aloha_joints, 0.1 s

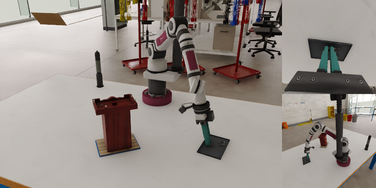R joints -41 50 94 15 32 -72, 337 351 20, 3 26 -97, -100 9 0, 6. Camera 1274 463 649, -83 -37 -41, -40 92 -2
[-0.714, 0.864, 1.640, 0.262, 0.552, -1.249, 0.08]

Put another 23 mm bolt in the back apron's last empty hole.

[-0.710, 0.816, 1.621, 0.126, 0.648, -1.191, 0.00]
